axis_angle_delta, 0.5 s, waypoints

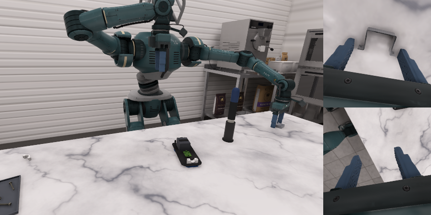R 379 -141 301, 0 0 -100, 98 -17 0, 60. L 477 509 13, 0 0 -100, 27 -96 0, 78. Base. Camera 1050 -436 373, -86 40 -31, 41 91 4

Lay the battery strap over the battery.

left position: 0.1 0.0 0.0; rotation: 0.31 -0.93 -0.18 0.1; gripper: 3.6
base: 0.0 0.0 0.0
